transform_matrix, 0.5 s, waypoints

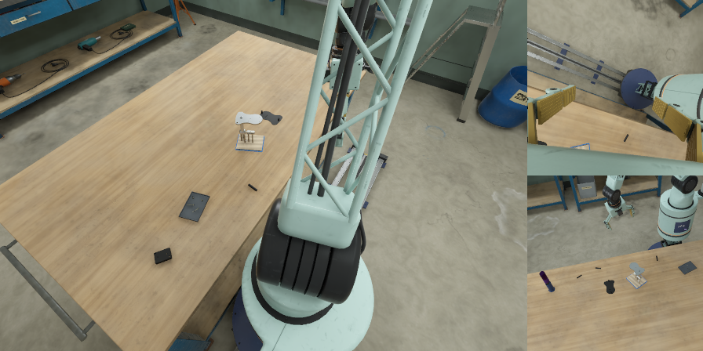R 122 -491 247, -22 17 -96, -24 95 22, 176. Base. Camera 19 149 825, 31 -49 -82, -84 -54 0
matrix: -0.946 -0.239 -0.218 0.122 -0.278 0.946 0.169 -0.491 0.166 0.220 -0.961 0.247; gripper: 0.176
base: 0.000 0.000 0.000

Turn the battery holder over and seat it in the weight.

matrix: -0.783 -0.382 -0.491 0.208 -0.480 0.873 0.087 -0.321 0.396 0.304 -0.867 0.220
